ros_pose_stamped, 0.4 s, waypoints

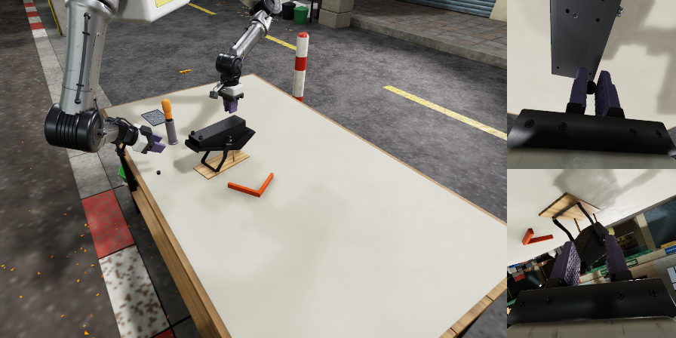R -10 -70 142, 52 60 -60, -60 76 24, 36. L 215 131 212, 0 -1 -100, -86 51 0, 14. Base. Camera 541 -976 788, -16 78 -61, 98 21 0
right_pose: {position: {x: -0.0098, y: -0.0700, z: 0.1422}, orientation: {x: -0.242, y: 0.862, z: 0.244, w: 0.372}}
right_gripper: {position: 0.0362}
left_pose: {position: {x: 0.2145, y: 0.1311, z: 0.2122}, orientation: {x: 0.496, y: -0.868, z: 0.002, w: 0.002}}
left_gripper: {position: 0.0144}
base: {forward: 0.0000, left: 0.0000, turn_left: 0.000}

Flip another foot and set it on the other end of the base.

right_pose: {position: {x: -0.0326, y: -0.0674, z: 0.0691}, orientation: {x: -0.350, y: 0.855, z: 0.144, w: 0.355}}
left_pose: {position: {x: 0.2142, y: 0.1314, z: 0.2118}, orientation: {x: 0.496, y: -0.868, z: 0.002, w: 0.003}}
left_gripper: {position: 0.0003}
